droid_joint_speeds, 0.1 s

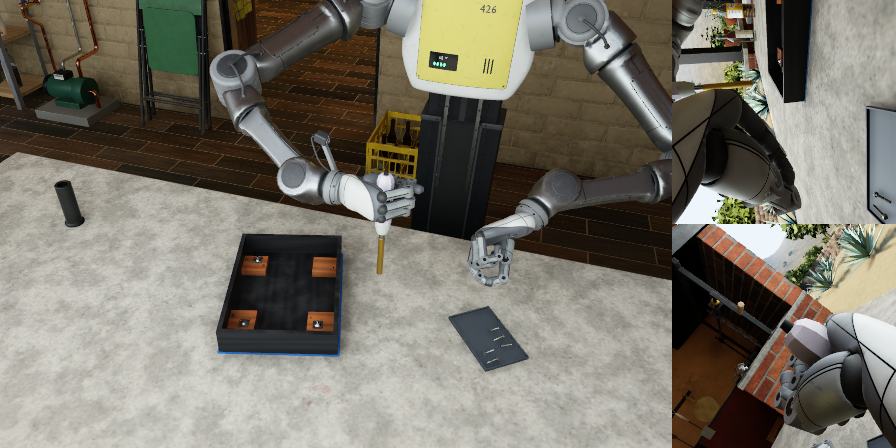R joints 56 50 -79 96 23 32 133, 598 6 320, -49 87 4, 87 49 3, 0, tips 23 66 114, 22 44 69, 6 44 69, -11 40 64. L joints 22 52 -58 121 -4 -34 -6, 593 151 126, 80 8 -59, -14 99 -5, 0, tips 19 -47 122, 20 -54 123, 7 -48 70, -11 -46 62. Torso joints 756. Base. Camera 1455 127 863, -77 -25 -59, -32 95 0

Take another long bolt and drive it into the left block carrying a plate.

[-0.21, 0.20, 0.14, -0.17, 0.11, 0.11, -0.11, 1.00, 0.000, 0.000, 0.000, 0.000, 0.000, 0.000, 0.000, 0.000, 0.000, 0.000, 0.000, 0.000, 0.39, 0.48, -0.35, -0.09, 0.70, 0.58, -0.16, 1.00, 0.000, 0.000, 0.000, 0.000, 0.000, 0.000, 0.000, 0.000, 0.000, 0.000, 0.000, 0.000, 0.000, 0.000, 0.000, 0.00]
